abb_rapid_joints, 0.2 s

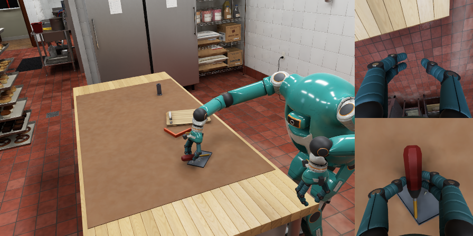R joints 83 45 -45 76 62 -81 116, 667 -169 809, 30 12 -95, 27 -96 -3, 24, tips 0 -21 145, 12 21 146, -12 20 146. L joints 69 105 -47 118 -79 80 -161, 411 399 893, 0 0 -100, -96 27 0, 29, tips 0 24 145, 12 -22 146, -12 -23 146. Torso joints 402. Base. Camera 1092 1000 1669, -26 -85 -45, -94 33 -7
T_ROB_R: MoveAbsJ [82.8,45.3,-45.0,75.8,61.5,-81.2,115.6], vmax, fine, tool0;
T_ROB_R: g_MoveTo 24.3;
T_ROB_R: Set_thumb [0.0,-20.9,144.7];
T_ROB_R: Set_index [11.5,20.6,146.1];
T_ROB_R: Set_middle [-11.5,20.4,146.5];
T_ROB_L: MoveAbsJ [69.4,105.2,-47.3,117.7,-78.9,80.4,-160.8], vmax, fine, tool0;
T_ROB_L: g_MoveTo 29.3;
T_ROB_L: Set_thumb [0.0,23.9,145.5];
T_ROB_L: Set_index [11.5,-22.3,146.4];
T_ROB_L: Set_middle [-11.5,-22.7,146.4];
Set_torso [402.2];
Set_base [0.0,0.0,0.0];

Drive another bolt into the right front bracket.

T_ROB_R: MoveAbsJ [81.8,46.7,-44.5,77.9,61.6,-81.5,116.4], vmax, fine, tool0;
T_ROB_R: g_MoveTo 9.5;
T_ROB_R: Set_thumb [0.0,0.9,135.8];
T_ROB_R: Set_index [11.5,2.9,140.1];
T_ROB_R: Set_middle [-11.5,1.6,139.6];
T_ROB_L: MoveAbsJ [69.4,105.2,-47.4,117.6,-78.8,80.4,-160.8], vmax, fine, tool0;
T_ROB_L: Set_thumb [0.0,23.8,145.5];
T_ROB_L: Set_index [11.5,-23.2,146.3];
T_ROB_L: Set_middle [-11.5,-22.8,146.4];
